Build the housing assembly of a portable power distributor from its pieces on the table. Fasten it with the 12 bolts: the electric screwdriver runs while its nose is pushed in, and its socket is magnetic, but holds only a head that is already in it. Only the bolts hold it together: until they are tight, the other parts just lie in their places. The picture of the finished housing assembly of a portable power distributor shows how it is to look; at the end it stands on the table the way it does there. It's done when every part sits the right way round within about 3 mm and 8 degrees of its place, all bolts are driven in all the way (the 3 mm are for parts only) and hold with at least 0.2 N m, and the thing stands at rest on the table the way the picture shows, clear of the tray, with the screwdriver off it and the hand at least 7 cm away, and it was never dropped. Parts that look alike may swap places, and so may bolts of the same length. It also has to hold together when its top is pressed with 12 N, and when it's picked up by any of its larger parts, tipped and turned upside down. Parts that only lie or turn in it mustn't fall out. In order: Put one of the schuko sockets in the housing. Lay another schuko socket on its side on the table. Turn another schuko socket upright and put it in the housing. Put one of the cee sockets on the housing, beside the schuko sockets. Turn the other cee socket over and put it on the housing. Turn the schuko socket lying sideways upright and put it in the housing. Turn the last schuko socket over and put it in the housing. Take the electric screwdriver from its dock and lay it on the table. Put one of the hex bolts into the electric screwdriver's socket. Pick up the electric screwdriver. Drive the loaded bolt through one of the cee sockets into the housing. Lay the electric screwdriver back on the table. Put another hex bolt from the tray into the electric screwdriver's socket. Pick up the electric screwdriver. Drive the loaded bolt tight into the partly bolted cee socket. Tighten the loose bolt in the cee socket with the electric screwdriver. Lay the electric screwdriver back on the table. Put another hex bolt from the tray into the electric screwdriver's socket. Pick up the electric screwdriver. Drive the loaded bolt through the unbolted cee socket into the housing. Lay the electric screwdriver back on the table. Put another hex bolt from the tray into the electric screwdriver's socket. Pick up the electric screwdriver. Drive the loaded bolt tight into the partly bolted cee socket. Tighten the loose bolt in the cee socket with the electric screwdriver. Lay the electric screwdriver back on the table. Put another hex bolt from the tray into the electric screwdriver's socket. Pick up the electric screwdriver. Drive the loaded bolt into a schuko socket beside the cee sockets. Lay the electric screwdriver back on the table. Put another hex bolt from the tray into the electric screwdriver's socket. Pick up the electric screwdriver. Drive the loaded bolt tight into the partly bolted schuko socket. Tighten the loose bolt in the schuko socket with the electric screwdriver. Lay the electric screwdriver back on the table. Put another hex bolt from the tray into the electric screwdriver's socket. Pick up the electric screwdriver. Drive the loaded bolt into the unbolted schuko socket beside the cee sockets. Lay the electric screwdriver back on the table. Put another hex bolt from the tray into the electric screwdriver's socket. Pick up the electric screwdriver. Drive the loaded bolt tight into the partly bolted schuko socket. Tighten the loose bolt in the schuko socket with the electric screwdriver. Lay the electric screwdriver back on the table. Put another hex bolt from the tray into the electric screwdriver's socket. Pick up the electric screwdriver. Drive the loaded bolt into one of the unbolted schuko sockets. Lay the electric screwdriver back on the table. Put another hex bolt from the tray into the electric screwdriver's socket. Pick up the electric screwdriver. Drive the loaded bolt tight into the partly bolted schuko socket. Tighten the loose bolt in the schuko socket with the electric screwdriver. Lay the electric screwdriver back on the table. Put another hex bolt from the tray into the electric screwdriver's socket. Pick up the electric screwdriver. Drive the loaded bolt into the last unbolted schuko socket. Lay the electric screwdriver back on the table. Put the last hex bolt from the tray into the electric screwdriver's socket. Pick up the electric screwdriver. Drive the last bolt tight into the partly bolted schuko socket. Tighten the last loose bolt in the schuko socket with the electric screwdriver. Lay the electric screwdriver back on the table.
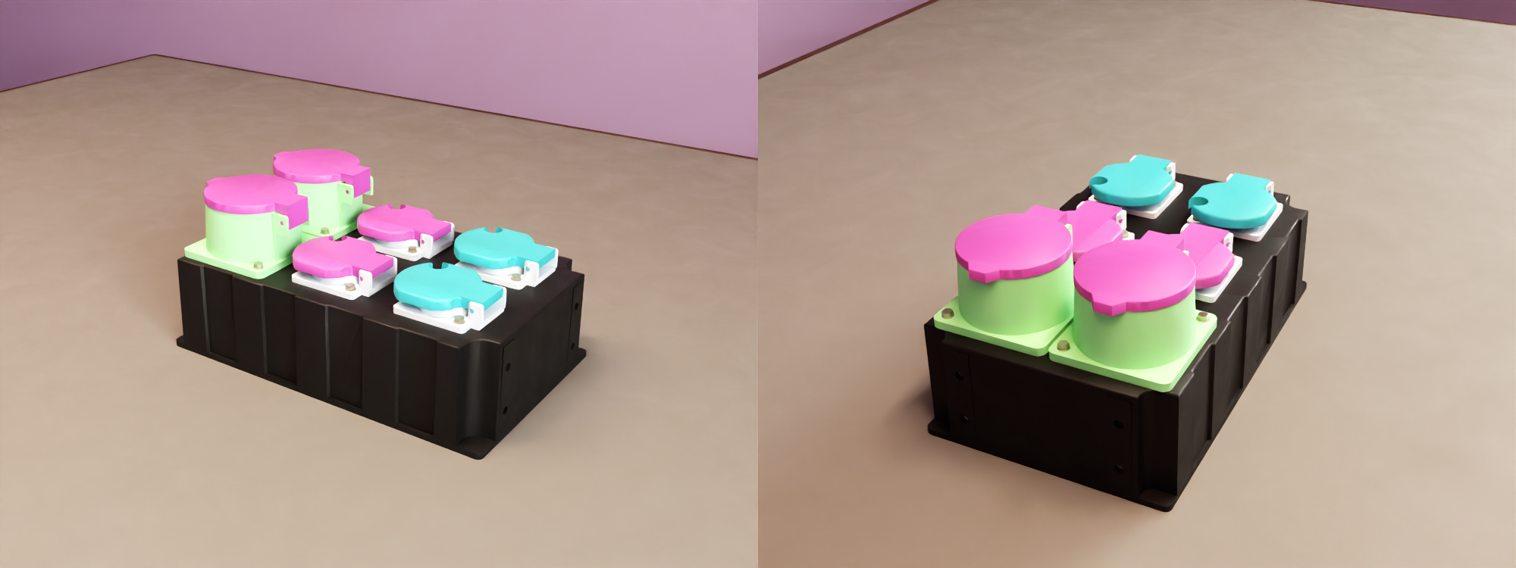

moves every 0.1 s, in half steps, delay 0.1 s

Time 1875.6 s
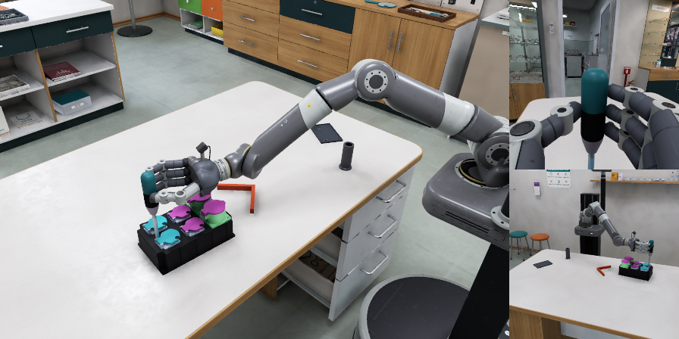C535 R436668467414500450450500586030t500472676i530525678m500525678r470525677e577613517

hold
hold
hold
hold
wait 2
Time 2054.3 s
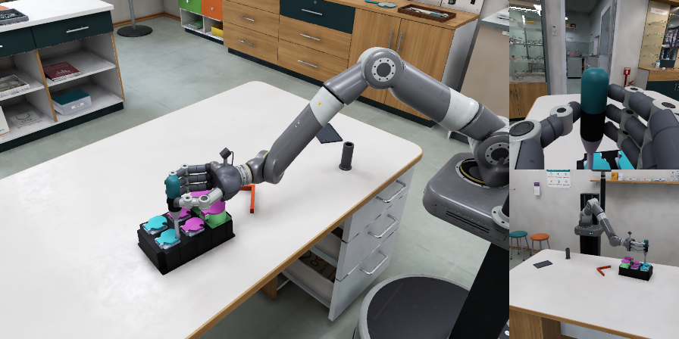C535 R451673467413498450450500587030t500472675i530525678m500524678r470524678e580607520

hold
hold
hold
hold
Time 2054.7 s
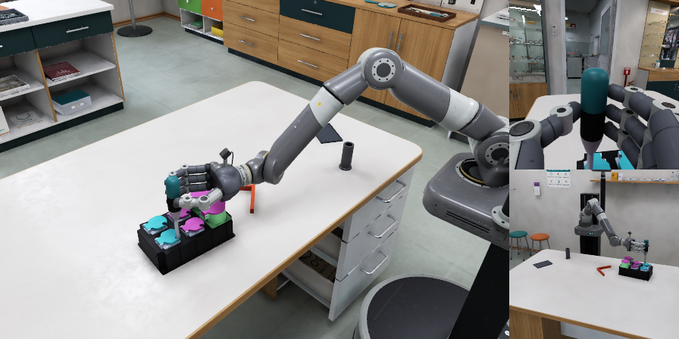C535 R451673467413498450450500587030t500472675i530525678m500524678r470524678e580607519

Re498496472
hold
R501516498i500486495
hold
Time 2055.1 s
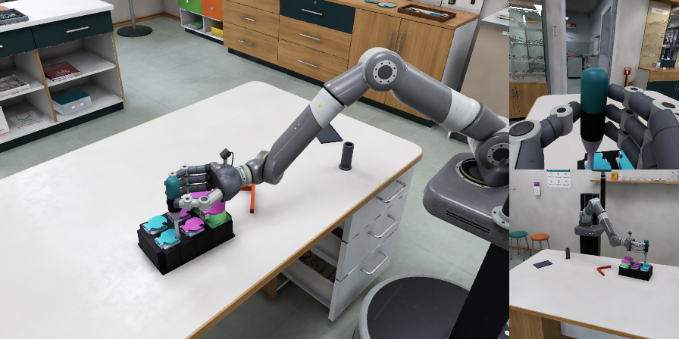C535 R451673467413498450450500587030t500472675i530524678m500524678r470524678e580606516

R502518501
R500518500
hold
hold
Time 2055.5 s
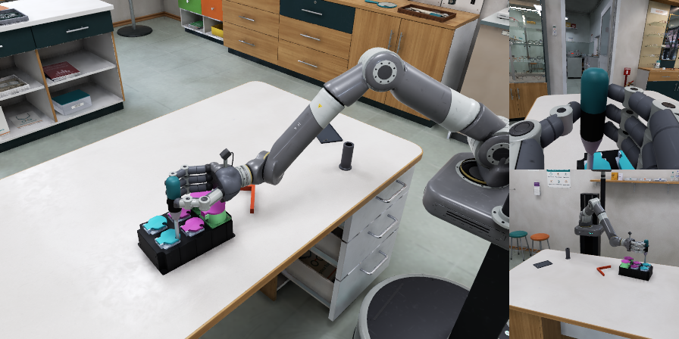C535 R451673467413498450450500587030t500472675i530524677m500524678r470524678e580606516

R500518500
hold
hold
hold
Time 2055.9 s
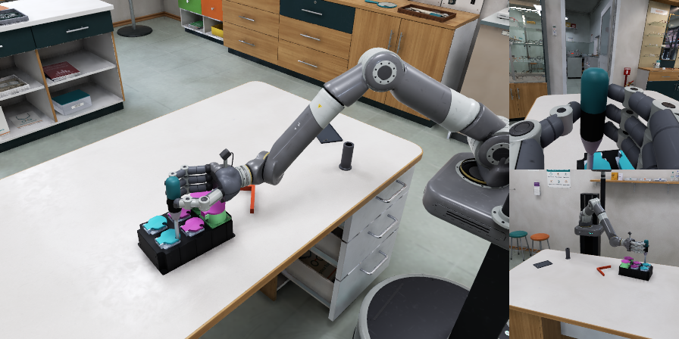C535 R451673467414498450450500586029t500473675i530525678m500525678r470525679e580606516

Rt500522492m500485495r500483494
hold
Rr500484495
R500518500
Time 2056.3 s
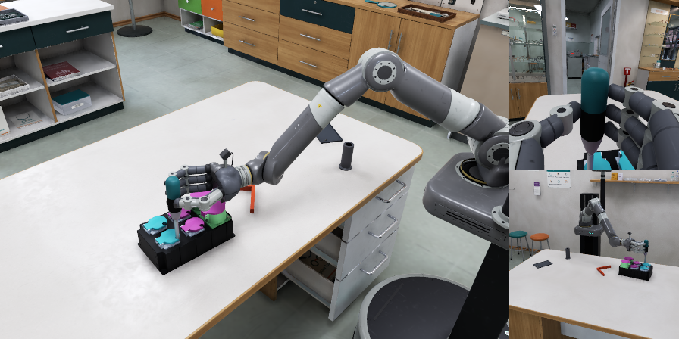C535 R451673467413498450450500587030t500472675i530525678m500525678r470525678e580606516

hold
R502520501
hold
hold
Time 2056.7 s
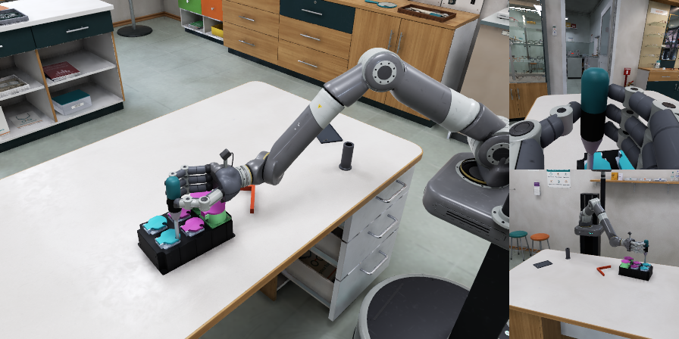C535 R451673467413498450450500587030t500472675i530525678m500525678r470525678e580606516

hold
Re497502485
hold
R501494498
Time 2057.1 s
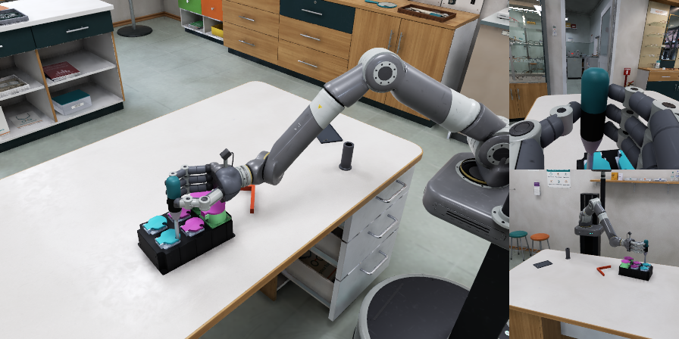C535 R451673467413498450450500587030t500472675i530525677m500525678r470524678e580606515

R500450503
R502434501
R502448501500500500500
hold
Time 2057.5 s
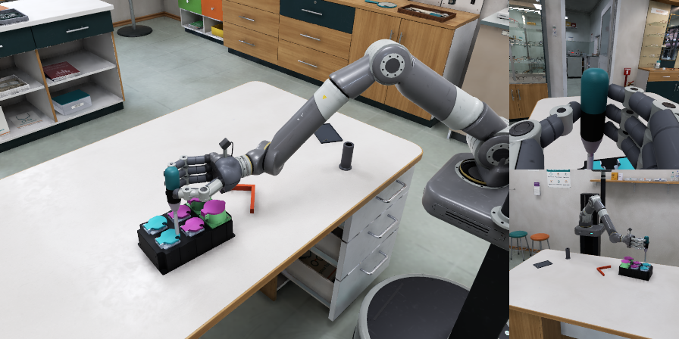C535 R451664467413500450450500587030t500472675i530524677m500525678r470524678e584600514

R497500500
hold
hold
hold
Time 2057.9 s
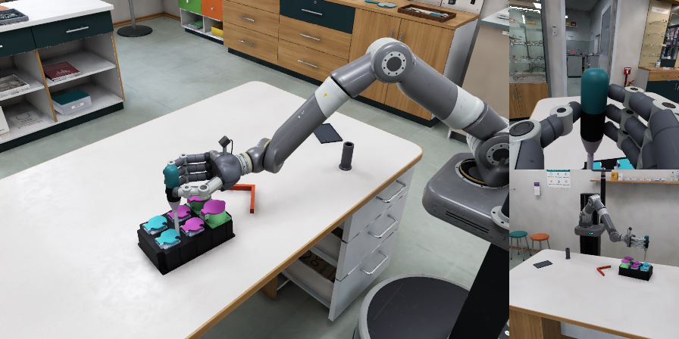C535 R451664467413500450450500587030t500472675i530524677m500525678r470524678e584599514

hold
hold
hold
hold
Ri500487496
hold
hold
hold
Rr500484494
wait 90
R496496502
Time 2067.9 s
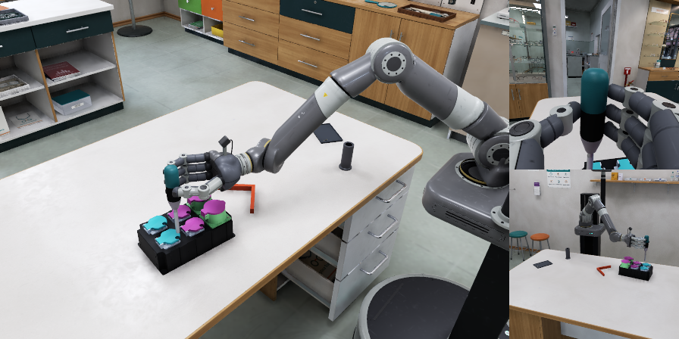C535 R451664467413500450450500587030t500472675i530525677m500524678r470524678e584599514

R483492501
R467490501
R446494502501500498500
R438498505
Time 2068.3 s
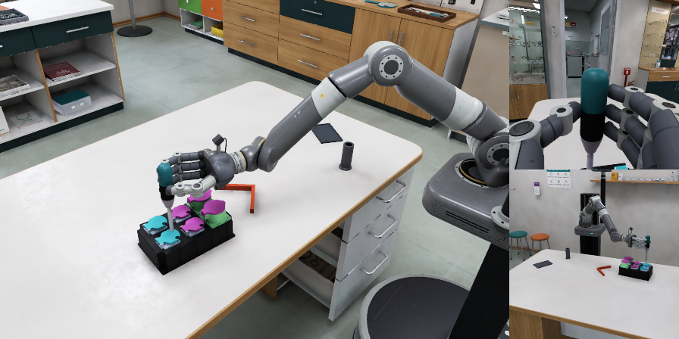C535 R443663467414501450450500586030t500472675i530525677m500524678r470524678e581603513

R455506507
R478508505500500500500
hold
R500498500
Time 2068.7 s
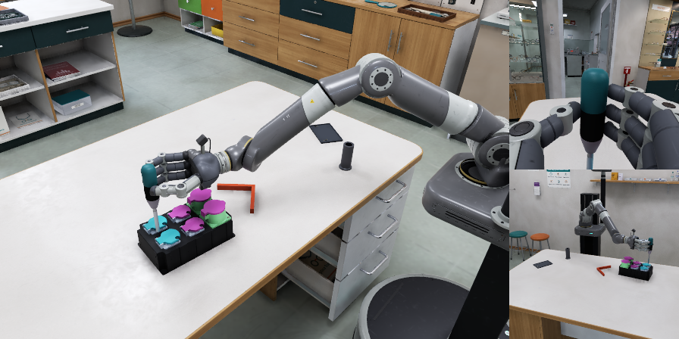C535 R437665468414501449449500586030t500472675i530525677m500524678r470524678e578609513

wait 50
Rm500485495
hold
hold
hold
hold
hold
hold
R500500500
R498504499
R497510500
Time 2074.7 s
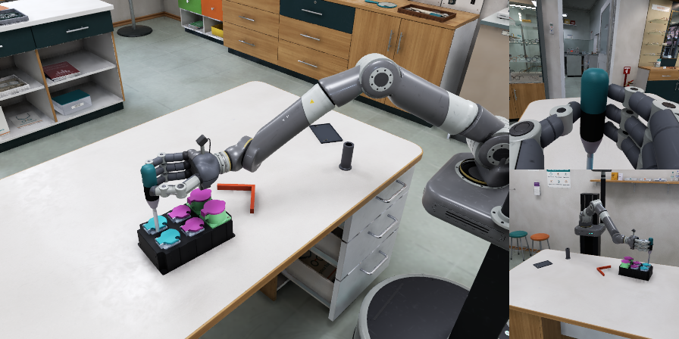C535 R437665468414501450450500586030t500472675i530525677m500524678r470524678e578609513

R500512500
R502512501
R503512500
R502512501
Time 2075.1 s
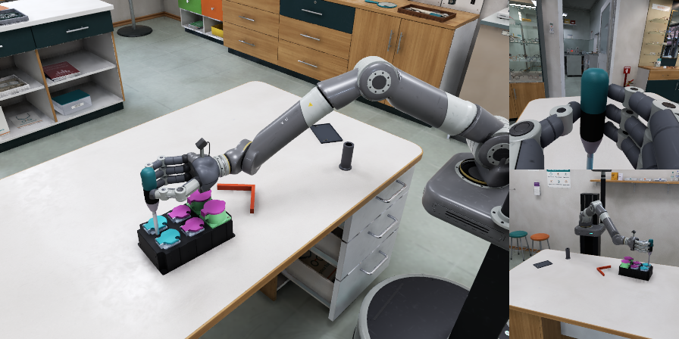C535 R436667468414501450450500586030t500472675i530525677m500524678r470524678e577611513

R502512501
R502510501
R502508501
R502504501
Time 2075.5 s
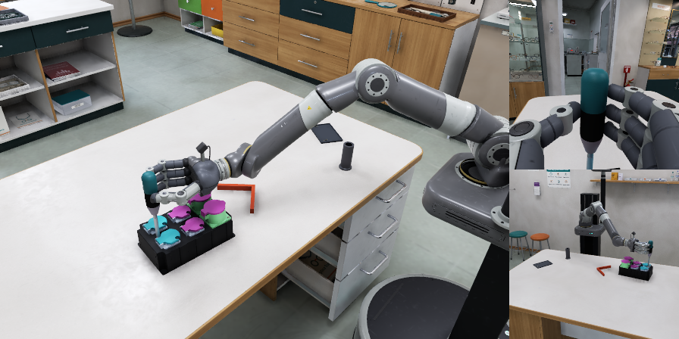C535 R436670468414501450450500586030t500472675i530525677m500524678r470524678e576613513

hold
hold
hold
hold
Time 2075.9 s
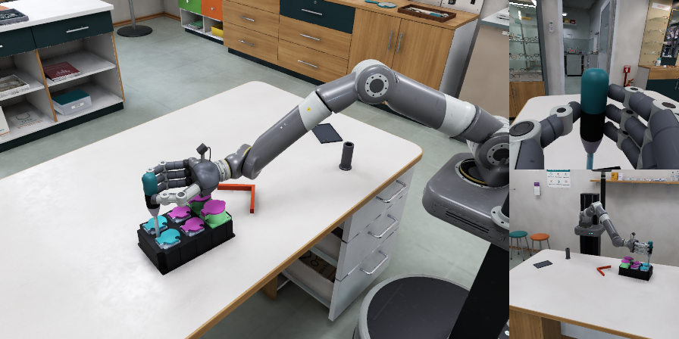C535 R436671468414501450450500586030t500472675i530525677m500524678r470524678e576613513

hold
hold
hold
hold
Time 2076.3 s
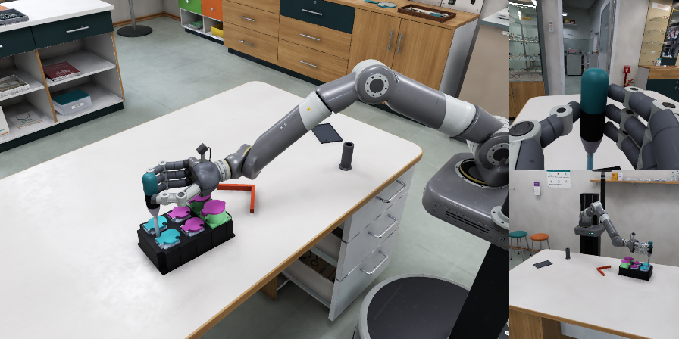C535 R436671468414501450450500586030t500472675i530525677m500524678r470524678e576613513

hold
hold
R502502501
R503508500
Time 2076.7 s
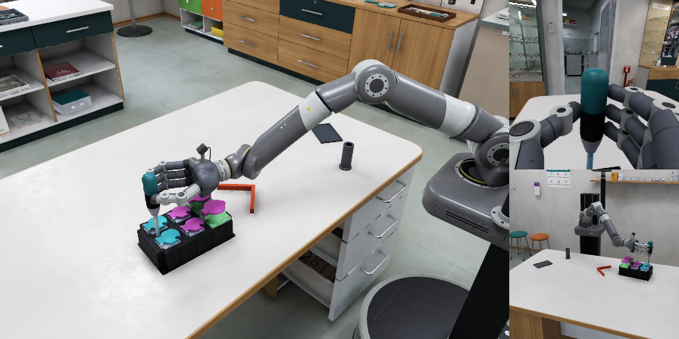C535 R436671468414501450450500586030t500472675i530525677m500524678r470524678e576614513

R504514501
R502520501
R500520500
R500520500
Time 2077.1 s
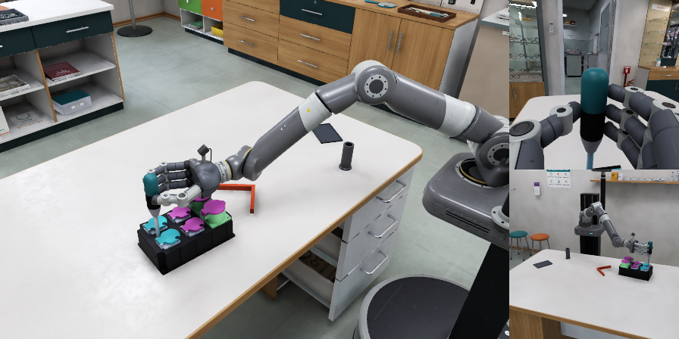C535 R437672468414500450450500586030t500472675i530525677m500524678r470524678e576614514

hold
R502516501
R502518501
hold
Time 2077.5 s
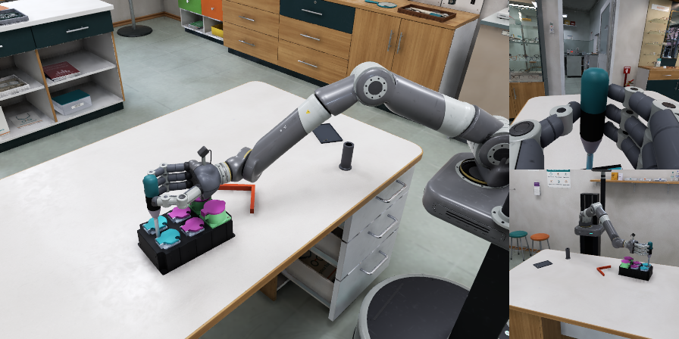C535 R437673468414500450450500586030t500472675i530525677m500524678r470524678e575615513

R500520500
hold
hold
R502520501
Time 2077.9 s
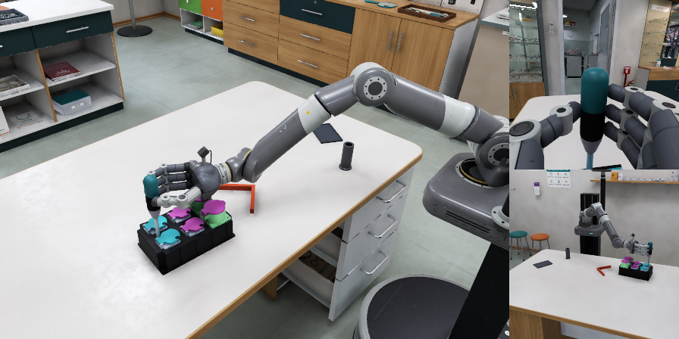C535 R437673468414499450450500586030t500472675i530525677m500524678r470524678e575616513

R502522501
hold
hold
hold
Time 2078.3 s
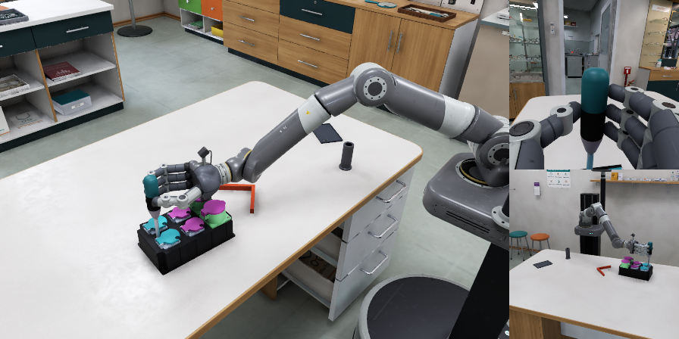C535 R437673468414499449449500586030t500472675i530525678m500525678r470524678e575616514

hold
R500524500
hold
hold
hold
hold
hold
hold
hold
hold
R502524501
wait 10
Rt500523492
hold
